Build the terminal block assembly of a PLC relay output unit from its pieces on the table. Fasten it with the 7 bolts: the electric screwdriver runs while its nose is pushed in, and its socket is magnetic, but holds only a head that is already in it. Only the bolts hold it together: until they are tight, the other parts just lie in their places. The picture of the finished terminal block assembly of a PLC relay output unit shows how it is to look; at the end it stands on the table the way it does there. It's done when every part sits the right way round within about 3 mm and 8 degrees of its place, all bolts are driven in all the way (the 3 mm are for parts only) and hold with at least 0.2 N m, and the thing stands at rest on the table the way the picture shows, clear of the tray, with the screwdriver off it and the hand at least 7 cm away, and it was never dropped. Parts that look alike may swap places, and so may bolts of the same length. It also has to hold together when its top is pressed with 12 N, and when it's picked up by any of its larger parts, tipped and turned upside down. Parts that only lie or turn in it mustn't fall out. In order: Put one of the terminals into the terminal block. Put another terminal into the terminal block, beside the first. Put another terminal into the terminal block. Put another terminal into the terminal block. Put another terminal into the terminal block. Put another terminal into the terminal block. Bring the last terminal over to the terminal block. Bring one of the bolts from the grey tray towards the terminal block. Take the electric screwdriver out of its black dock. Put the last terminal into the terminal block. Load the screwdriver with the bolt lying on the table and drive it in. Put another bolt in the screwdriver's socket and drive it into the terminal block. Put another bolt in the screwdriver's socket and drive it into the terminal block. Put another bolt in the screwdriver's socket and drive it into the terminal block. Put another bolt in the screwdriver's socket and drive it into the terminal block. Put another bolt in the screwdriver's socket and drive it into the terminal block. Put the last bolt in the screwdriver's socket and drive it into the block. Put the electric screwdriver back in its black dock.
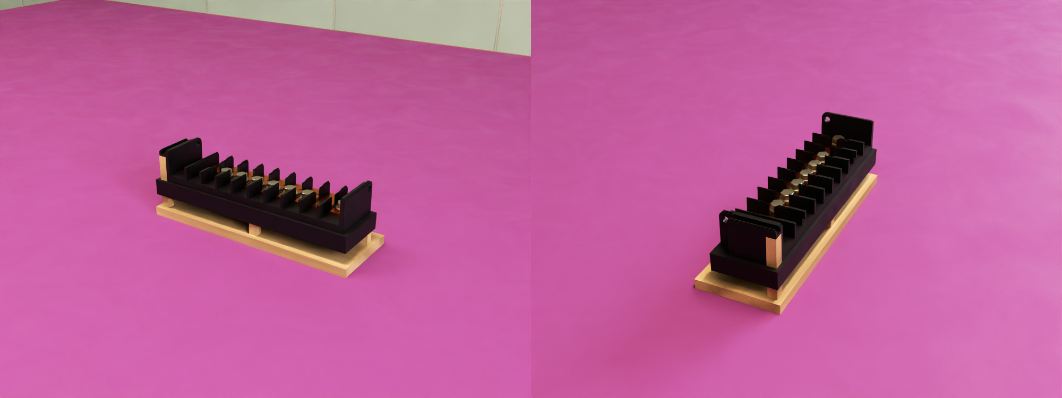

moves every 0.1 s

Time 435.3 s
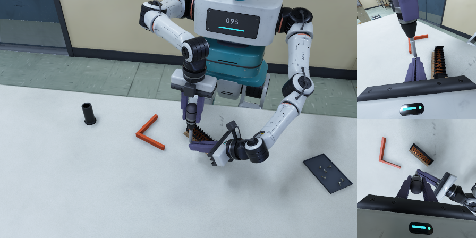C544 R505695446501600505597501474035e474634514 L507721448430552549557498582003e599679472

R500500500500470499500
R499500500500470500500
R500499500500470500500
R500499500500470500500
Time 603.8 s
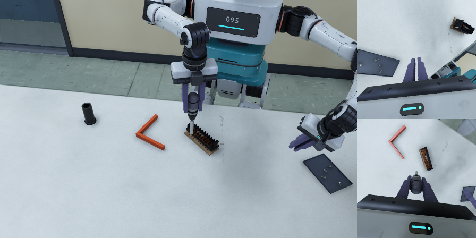C544 R506684445499600505597500522035e477629514 L596718436479590538413465534008e651654478

L547504488501467479500
L547506487500467480500
L543510487499469482500
L538512487498472485500
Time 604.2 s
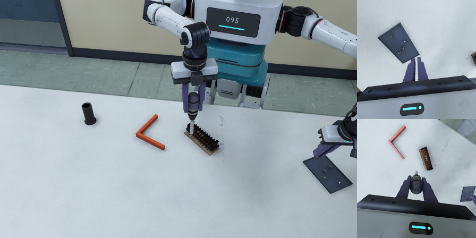C544 R506684445499600505597500522035e477629514 L617722430488595530401492487008e657652482

L529512490498479489500
L520512495499486492500
L511511498499492495500
L504509500
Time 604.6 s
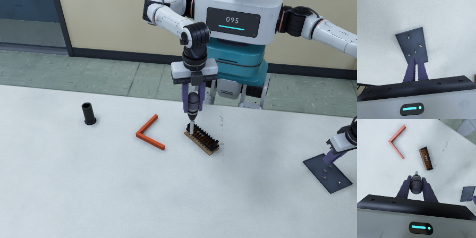C544 R506684445499600505597500522035e477629514 L625727427492596527405502468008e659653484

L500506500
L499503500500500500500
hold
L500500500
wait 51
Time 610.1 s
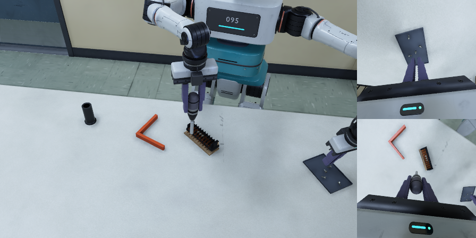C544 R506684445499600505597500522035e477629514 L625729427493596527405502468008e659654484

L500502500
L500505500
L500510500
L500512501
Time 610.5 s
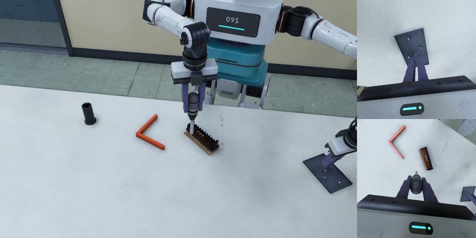C544 R506684445499600505597500522035e477629514 L625732427493596527405502468008e659655483

L499512501
L500512502
L500511502
L500509502
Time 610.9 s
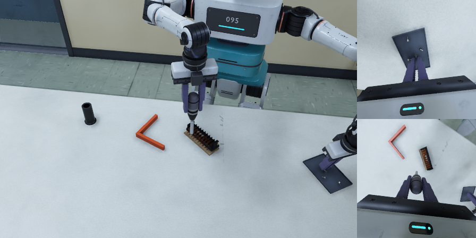C544 R506684445499600505597500522035e477629514 L625737428493596527405502468008e659657483

L499507502
L500505502
L500503501
L500502500
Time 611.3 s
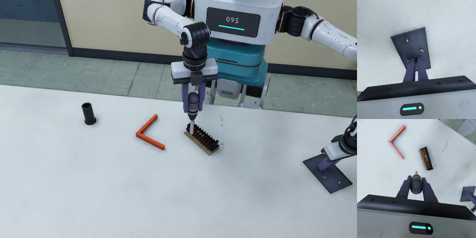C544 R506684445499600505597500522035e477629514 L625739429493596527405502468008e659657484

hold
hold
L500500500500501500492
hold
L500500500500500500500
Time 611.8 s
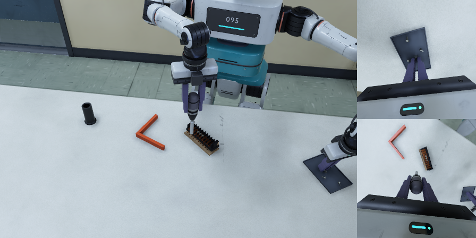C544 R506684445499600505597500522035e477629514 L625739428493596527405502469008e659657483

hold
hold
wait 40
R500500500
R500504501 L499497500
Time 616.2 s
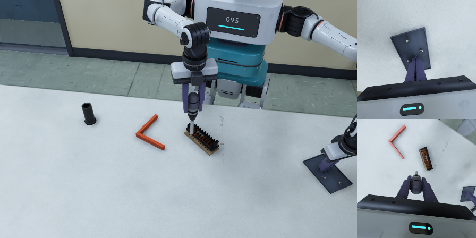C544 R506684445499600505597500522035e477629514 L625739428493596527405502468003e659657483

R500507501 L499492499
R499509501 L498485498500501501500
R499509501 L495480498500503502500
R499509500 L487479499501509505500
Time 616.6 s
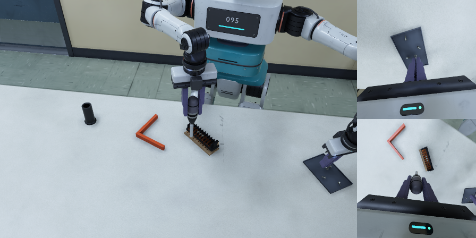C544 R506689446499600505597500523035e475631514 L623732428491596527404499472003e659656483

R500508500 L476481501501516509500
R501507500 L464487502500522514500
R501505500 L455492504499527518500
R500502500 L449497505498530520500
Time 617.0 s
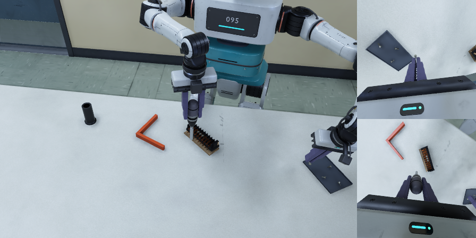C544 R506692446499600505597500522035e474632513 L604726429481593532403477509004e654656480

R500500500 L446499505497530522500
L446500506496530523500
L446500507494530524500e481509491
L445500507493529524500
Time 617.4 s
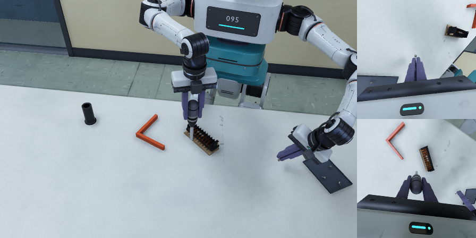C544 R506692446499600505597500522035e474632513 L579725433466586538431449552003e645660475

L445499505491528525500
L445501505490528525500
R500499500 L445501504488527525500
L444500505487525526500
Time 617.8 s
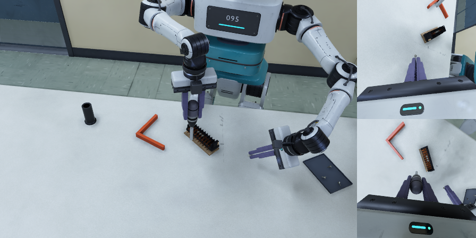C544 R506692446499600505597500522035e474632513 L554724437452576543481443580003e633667472

L445499504486524527500
L446499505485523527500
L446500506484522527500
L446498505484520527500
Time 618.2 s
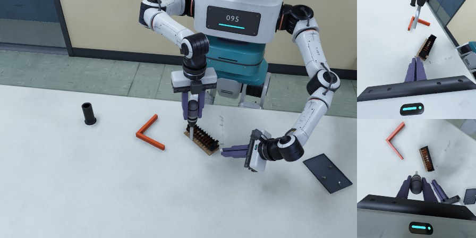C544 R506692446499600505597500522035e474632513 L531723441438563547532466588003e618674471

L448496505484518525500
L455498508486514520500
L463500510489510515500e479508502
L471500510493506510500
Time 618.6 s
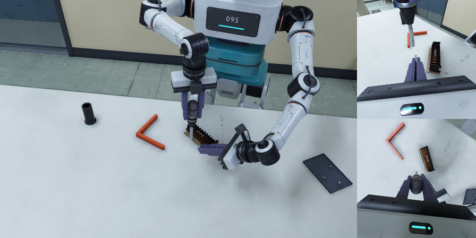C544 R506692446499600505597500522035e474632513 L513722446431554549555494584003e603678472

L478499509496503505500
L485498508
L492499505
L497500502
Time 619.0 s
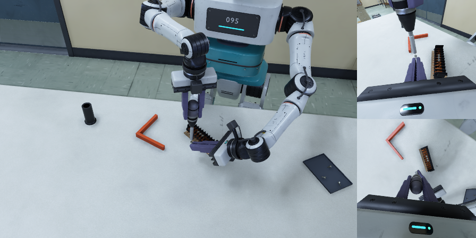C544 R506692446499600505597500523035e474633513 L508722449431553548556498583003e600679472

L499500501
hold
hold
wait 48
R500500501
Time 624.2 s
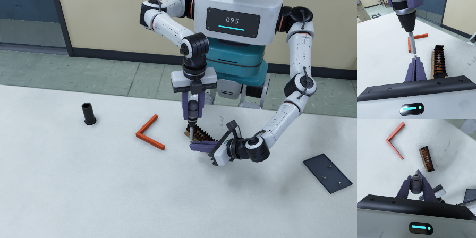C544 R506692446499600505597500522035e474633513 L508722449431553548556498583003e600679472

R500502501
R500504501
R500506500 L500499500
R500505500
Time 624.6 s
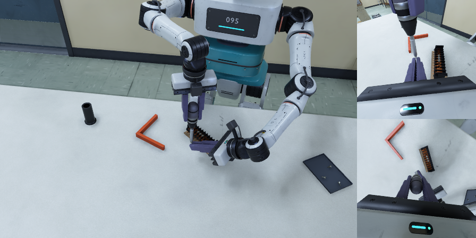C544 R506694446499600505597500523035e473634513 L508721449431553548556498583003e600679472

R499503500500499500500
R499502500500495500500
R500502500500490500500
R500502501500482500500
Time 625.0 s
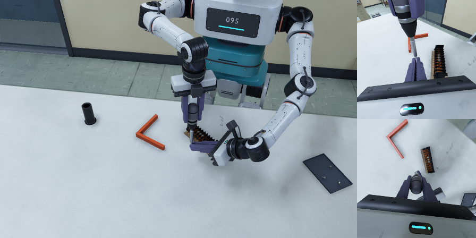C544 R506695446499600505594499534035e473634513 L508722449431554548556498583003e600679472

R500501501500473500500 L500498500501500501500
R500501501500469500500 L500498500
R500501501500469500500 L500498500500500501500
R501501500500469500500
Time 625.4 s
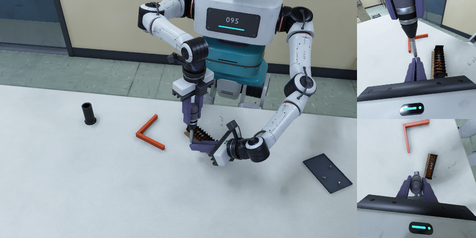C544 R507696445496600503569500573035e472635513 L508721449431553549556498583003e600679472

R501500500500469500500
R500500500500469500500
R500500500501469500500
R500500500501469500500
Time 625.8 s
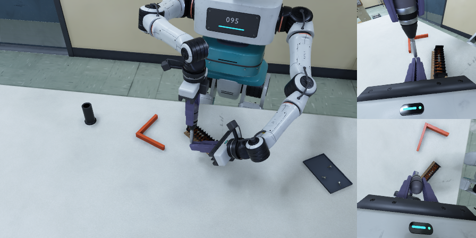C544 R508696445495600502527500596035e472636513 L508721449430553548556498583003e600679472

R500500501500469500500
R500499501500469499500
R500499500501469500500
R500500500501469500500
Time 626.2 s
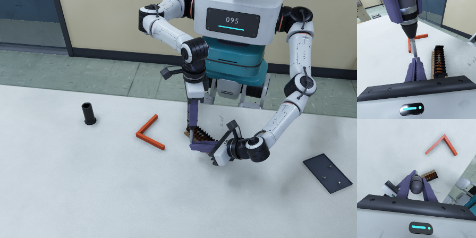C544 R508696445495600499480500598035e472637513 L508721449431553549556498583003e600679472

R501500500500469500500
R500499500500469500500
R500499500501469500500
R500499500500469500500
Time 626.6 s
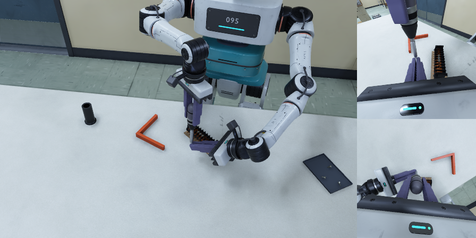C544 R509696446496600497437500577035e473638512 L508721449430553549556498583003e600679472

R500499501500469499500
R500499501500472499500
R500500501501477500500
R501499500501487500500
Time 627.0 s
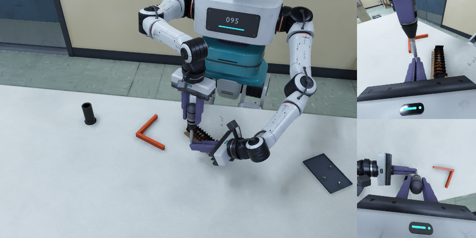C544 R509696447498600495412500548035e472639512 L508721449430553549556498583003e600679472

R501499501501499500500
R501499501500508500500 L500500500
R500499501500513500500
R500499501501511500500
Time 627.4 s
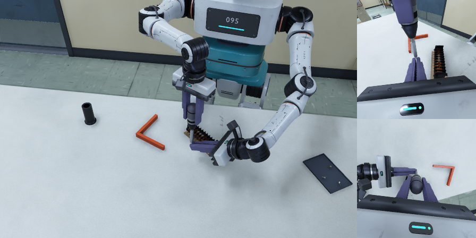C544 R509696447497600495417500556035e472638512 L508721449430553549556498583003e600679472

hold
hold
hold
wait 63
L500500500500500500540
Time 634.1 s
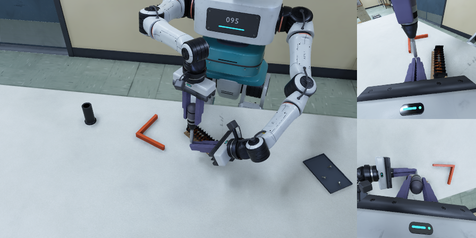C544 R509696447497600496420500560035e472638512 L508721449430553549556498583003e600679472

L500500500500500500540
L500500500500500500540
L500500500500500500540
L500500500500500500525
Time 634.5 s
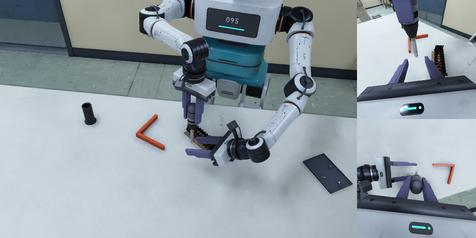C544 R509696447497600497420500560035e473638512 L508721449430553549556498583064e600679472

hold
hold
L502499499
L505499497
R500499501 L511498497499501499500
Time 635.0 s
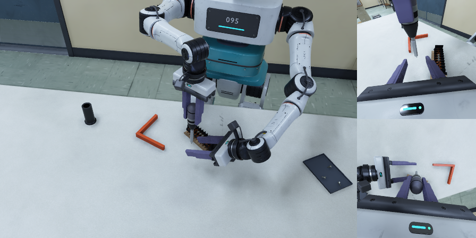C544 R509696447497600496420500560035e473638512 L509721448430553549556498583064e600679472

R501500504 L517498501499504499500
R503499512 L523498509498508498500
R505499521e481495509 L526498518498511497500
R507498531 L523501526498513497500
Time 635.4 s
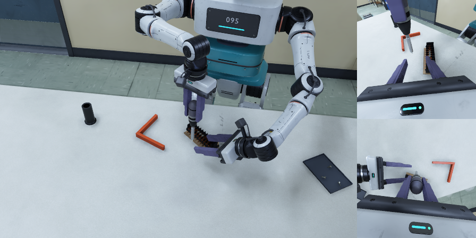C544 R510696452497600496420500560035e468638514 L518720452438556554565498576064e606678471

R509499538 L517507529498513498500
R508502538 L508513526499509499500
R505505533 L501517520500505499500
R504508523 L496518515
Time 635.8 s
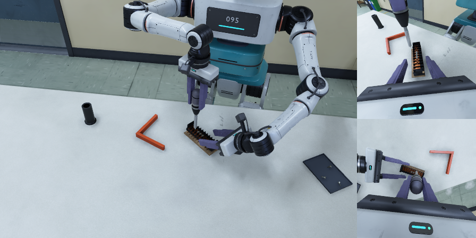C544 R513697468497600495420500560035e458637520 L523726463447559561575498567064e611680472

R504509514 L493515511500501500500
R503509507 L494511507
R502508502 L497507504
R501506500 L499503502
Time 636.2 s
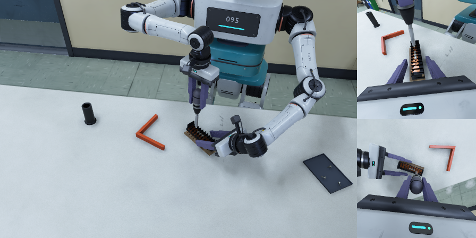C544 R515702472497600496420500560035e456639520 L520731466448559562575498566064e609683473

R500504500
R500502501 L500500500
R500501501
hold
